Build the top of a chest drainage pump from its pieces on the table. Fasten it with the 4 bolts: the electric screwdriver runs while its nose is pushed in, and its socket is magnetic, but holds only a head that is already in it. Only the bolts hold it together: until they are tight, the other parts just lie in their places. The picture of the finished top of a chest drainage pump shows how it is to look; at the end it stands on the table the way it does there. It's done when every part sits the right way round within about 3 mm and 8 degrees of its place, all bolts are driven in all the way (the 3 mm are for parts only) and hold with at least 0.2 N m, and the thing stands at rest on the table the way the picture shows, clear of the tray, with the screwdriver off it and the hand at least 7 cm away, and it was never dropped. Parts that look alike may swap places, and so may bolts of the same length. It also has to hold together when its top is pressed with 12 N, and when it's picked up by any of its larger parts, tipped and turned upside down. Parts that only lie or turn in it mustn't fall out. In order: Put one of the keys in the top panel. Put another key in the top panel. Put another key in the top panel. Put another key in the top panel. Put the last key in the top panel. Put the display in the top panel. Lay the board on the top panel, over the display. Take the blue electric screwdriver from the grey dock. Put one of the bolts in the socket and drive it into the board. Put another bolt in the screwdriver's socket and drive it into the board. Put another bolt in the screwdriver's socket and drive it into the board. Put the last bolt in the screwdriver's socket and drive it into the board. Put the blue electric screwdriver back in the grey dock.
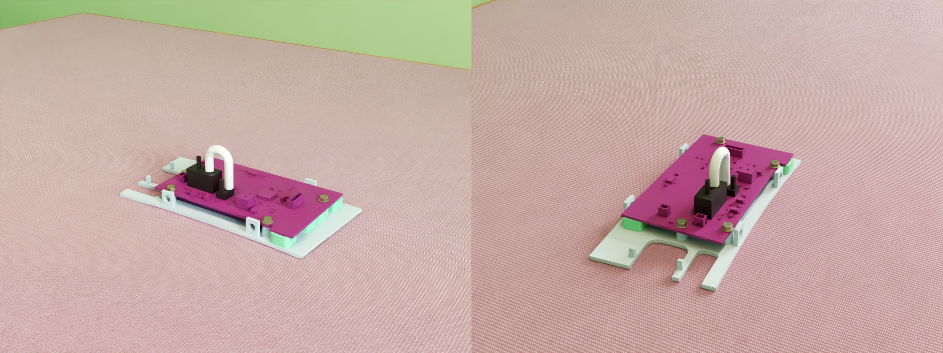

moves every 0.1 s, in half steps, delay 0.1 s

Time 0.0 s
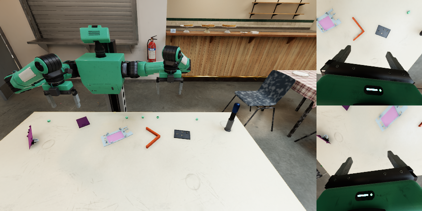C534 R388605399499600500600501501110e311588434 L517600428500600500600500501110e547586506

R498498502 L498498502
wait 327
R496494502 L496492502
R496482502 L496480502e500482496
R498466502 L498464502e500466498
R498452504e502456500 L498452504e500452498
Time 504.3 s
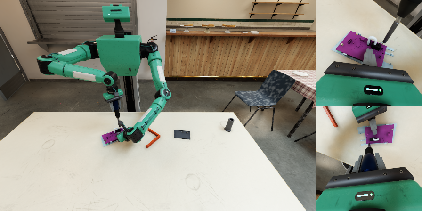C534 R433642445503600497423500436037e341572461 L434682429435553555565500576000e511634480

R498504502 L500508504
R497500506
hold
R499500506
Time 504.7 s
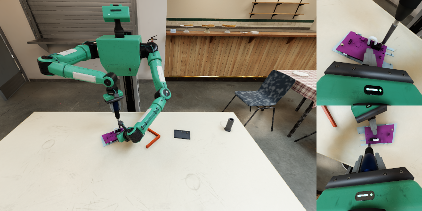C534 R433643445503600497423500436037e341573461 L433682429435552555565501576000e511634480

hold
R498498502
R498498500502500502500
hold
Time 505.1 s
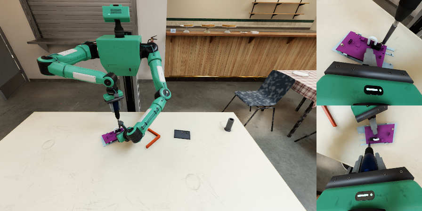C534 R433644445503600497423500436037e341573461 L433682429435552555565501576000e511634480

hold
hold
hold
hold
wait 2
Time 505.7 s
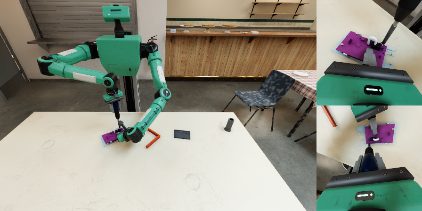C534 R433644445503600498423501436037e341573461 L433682429435552555565501576000e511634480

hold
hold
R498500502
R498502502
R498504502
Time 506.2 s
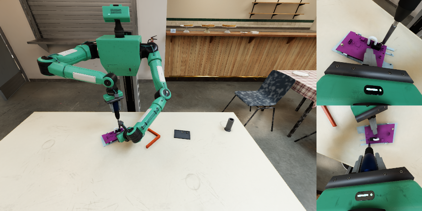C534 R433644445503600497423501436037e341573461 L433682429435552555565501576000e511634480

R498504502
R498504502
R498506502
R498508502
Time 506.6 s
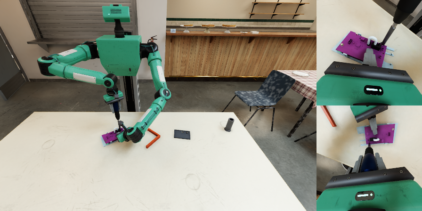C534 R433645445503600497423500436037e341574461 L433682429435552555565501576000e511634480

R500508502
R498508502
hold
R496508502
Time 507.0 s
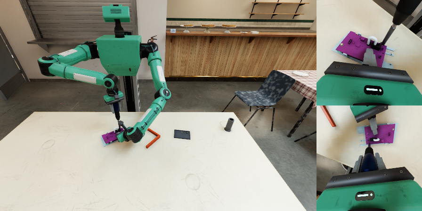C534 R433646445503600497423500436037e341574461 L433682429435552555565501576000e511634480

hold
hold
hold
R498508502
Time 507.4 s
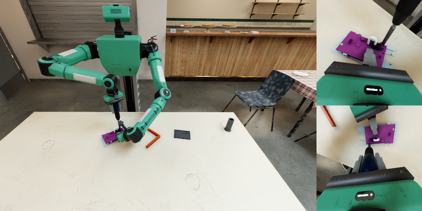C534 R433646445503600497423501436037e341574461 L433682429435552555565501576000e511634480

hold
R498508504
hold
hold
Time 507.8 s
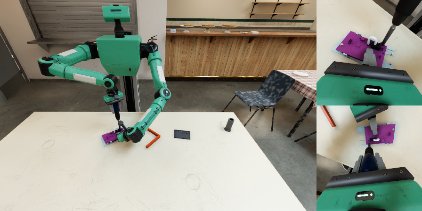C534 R433646445503600497423500436037e341575461 L433682429435552555565501576000e511634480

R498508502
hold
R498508502
hold
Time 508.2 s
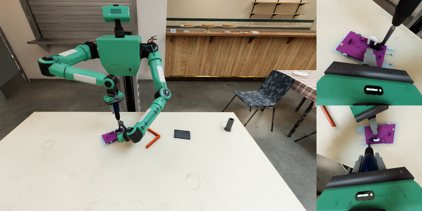C534 R433646445503600497423500436037e341575461 L433682429435552555565501576000e511634480

R496508502
hold
hold
hold
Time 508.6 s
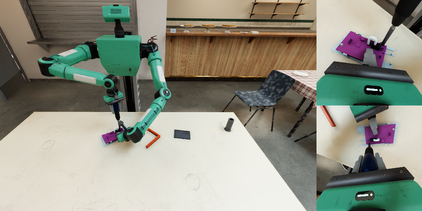C534 R433647445503600497423501436037e341575461 L433682429435552555565501576000e511634480

hold
R498508500
hold
R500508502
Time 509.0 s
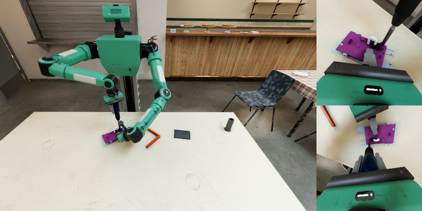C534 R433647445503600497423501436037e341575461 L433682429435552555565501576000e511634480

R500508504
hold
R498508504
hold
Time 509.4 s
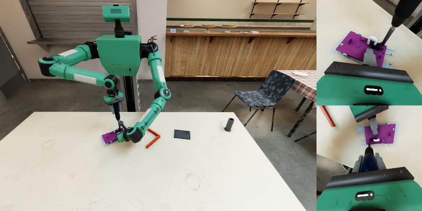C534 R433647445503600497423500436037e342575461 L433682429435552555565501576000e511634480

hold
hold
hold
hold
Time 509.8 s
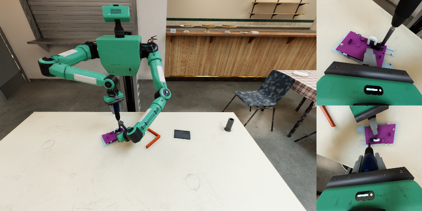C534 R433647445503600497423500436037e342575461 L433682429435552555565500576000e511634480

hold
hold
hold
hold
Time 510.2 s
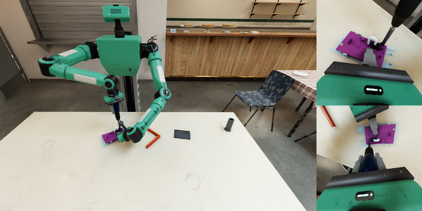C534 R433647445503600497423500436037e342575461 L433682429435552555565501576000e511634480

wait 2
R498502502
R498498502
R498494502
R498488502
R498478502
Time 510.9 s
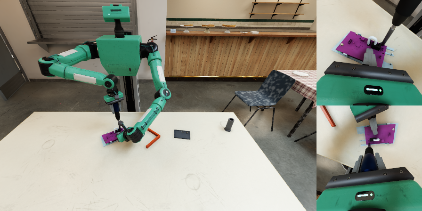C534 R433646445503600497423500436037e341574461 L433682429435552555565500576000e511634480

R498462502
R500448502
R500448502
R502456502
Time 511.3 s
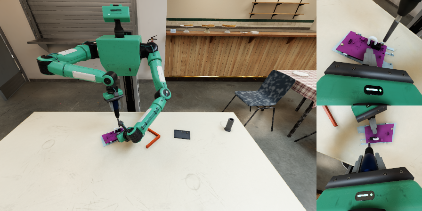C534 R433640445502600498423500436037e341571461 L433682429435552555565500576000e511634480

R502470502
R500484502
hold
hold
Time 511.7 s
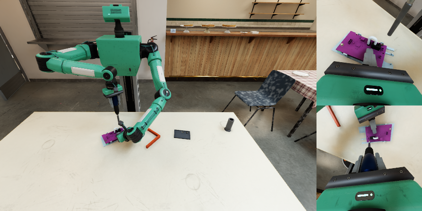C534 R433634445502600498423500436037e341568461 L433682429435552555565500576000e511634480

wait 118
L500506504
L502502504
L502496504
L504486502
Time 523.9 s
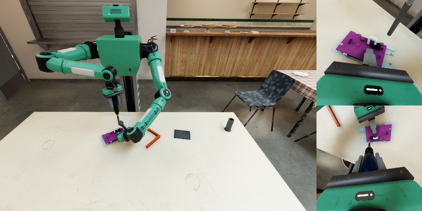C534 R433634445502600498423500436037e341568461 L434682429435552555565500576000e511634480

L508470495
L515456490
L519446488
R500496502 L523442487502498498500
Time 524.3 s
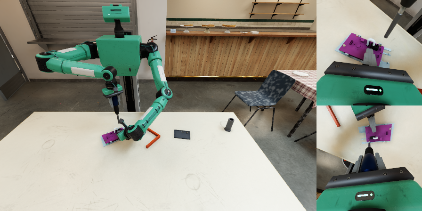C534 R433634445502600498423500436037e341568461 L436676428435553555565500576000e513632480

L534450494503494492500
L546460501502492486514
L561478507504488479506
L568492511505486475500
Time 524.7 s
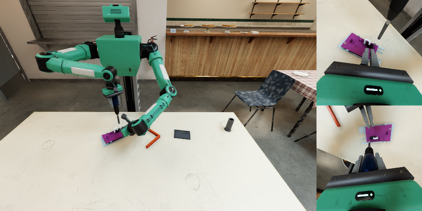C534 R433634445502600498423500436037e341568461 L444666426437557553561494579014e520628480

L574502514507482471500
L576504514505482469506e562480517
Re500496500 L578508513505480469500
L578508511505480471506
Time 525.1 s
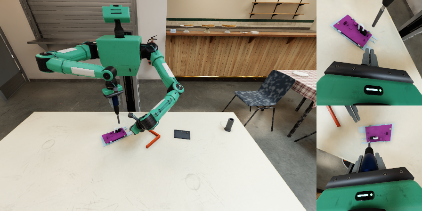C534 R433634445502600498423500436037e341568461 L460667428444568547548480585006e534625484

L580508513505478471500
L580510515503478472500
L578506513501476472500
L578506511501476472500
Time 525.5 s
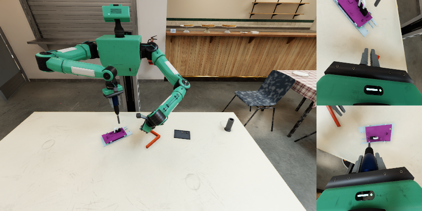C534 R433634445502600498423500436037e341567461 L477669431452577541528469591008e545620490

L578506509501476474500
L578508509501476474500
L578508509499474474500
L578508511499474474500
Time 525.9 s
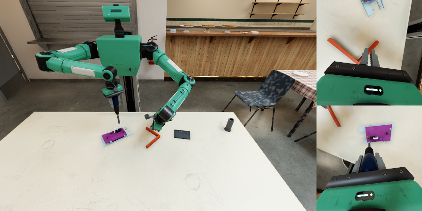C534 R433634445502600498423500436037e341567461 L493671432461586533505466594008e555616497

L578506513497474476500
L578504515497472476500
L580504513495472476500
L580506509496472478500
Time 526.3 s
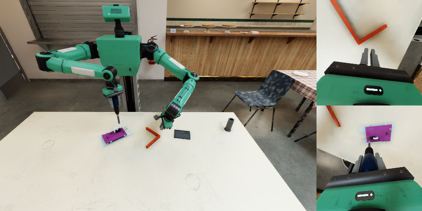C534 R433634445502600498423500436037e341567461 L510673435471592525480469593008e564612505

L580506509496472478500
L580504509494470479500
L580502509492470479500e530476531
L580502509492470481500
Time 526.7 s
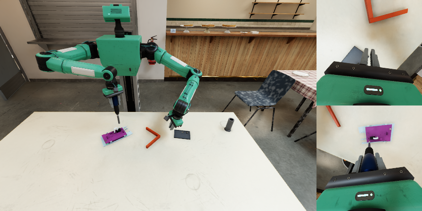C534 R433634445502600498423500436037e341567461 L527674436481597516457477587008e571608513

L582502509492470481500
L582502511490470481500
L578504511490472483500
L572508510490474485500
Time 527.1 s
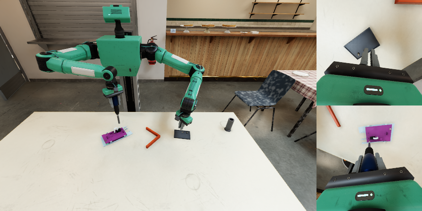C534 R433634445502600498423500436037e341568462 L544676438492599506437490577008e577603520

L557512508492478487500
L541516507495484491500
L521516506495490494500
L509514505
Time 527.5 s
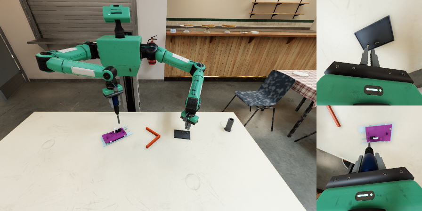C534 R433634445502600498423500436037e341568462 L555679439499600501426498567008e579601526

hold
hold
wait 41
L498500500
L498502498500502500500
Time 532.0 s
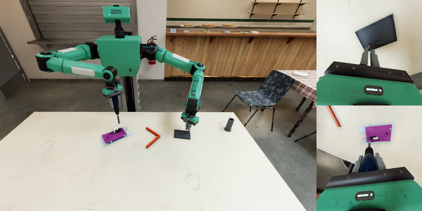C534 R433634445502600498423500436037e341568462 L556680439500600500425500566008e580601527

L494506497500504500503
L491510493500506500500
L491512491500508498500
L493512491500506498500
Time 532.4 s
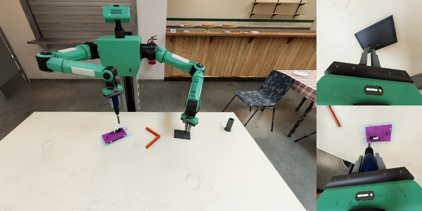C534 R433634445502600498423500436037e341568462 L555682438499600500427499568011e579602525

L493512495500504500500
L496510500
L498508504
L498504504
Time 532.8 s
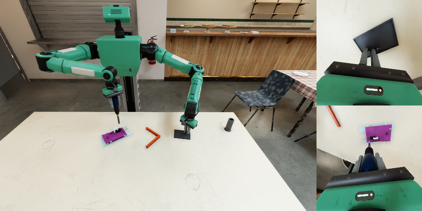C534 R433634445502600498423500436037e341568462 L554685437499600501429499571011e577604523

hold
L498498502
L498498502500500500489
hold
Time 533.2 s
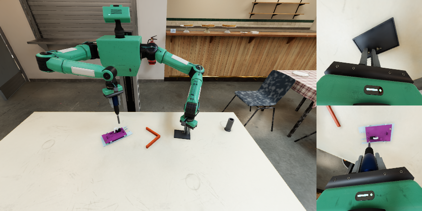C534 R433634445502600498423500436037e341568462 L554686437500600501429499571011e577605523

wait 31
L498496502
L498492502
L496488500
L493486493
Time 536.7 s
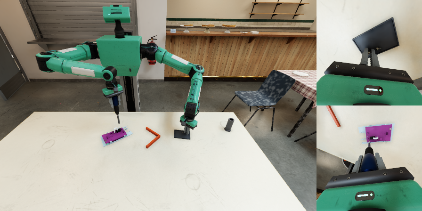C534 R433634445502600498423500436037e341568462 L554686437499600501429499571008e577605523

L488488487e494500481
L486494483
L488500485
L493504491
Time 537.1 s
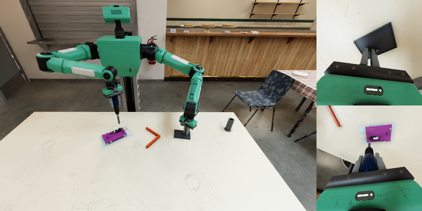C534 R433634445502600498423500436037e341568462 L552684434499600501429499571008e577604521

L496506496
L498506500
L498504502
hold
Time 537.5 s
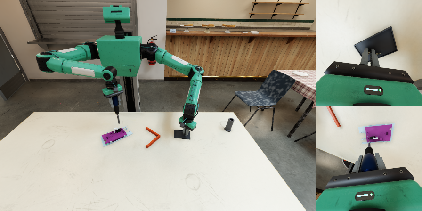C534 R433634445502600498423500436037e341568462 L552686433499600501429499571008e576606519

hold
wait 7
L498496502500500498514
L498496502500500498504
hold
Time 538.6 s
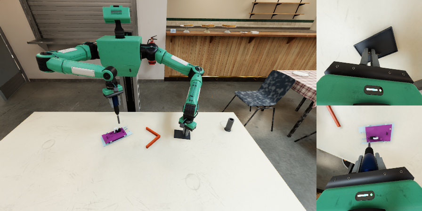C534 R433634445502600498423500436037e341568462 L552686433500600501429499571018e576606519

L498494502
L496490502
L496478502
L498466502
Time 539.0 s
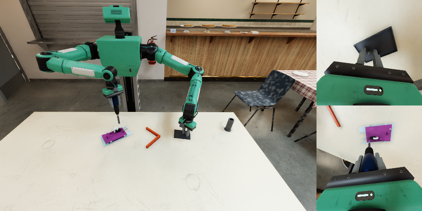C534 R433634445502600498423500436037e341568462 L551686433500600501429500571022e576606520

L500458504500500500497
L501456506502500498497
L503468510506500495500
L507484511507500493500
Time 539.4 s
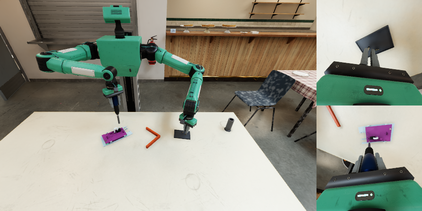C534 R433634445502600498423500436037e341568462 L552678433501600501429500571008e577603521

L509504511507500493500
L507516509505500493500
L503518508504500496500
L501514506
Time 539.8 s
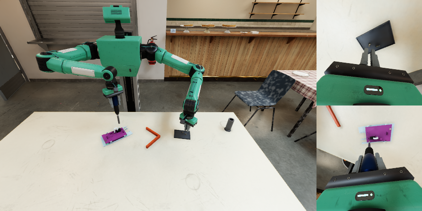C534 R433634445502600498423500436037e341568462 L553678435505600506429500571008e577603520

L500508504
hold
hold
hold
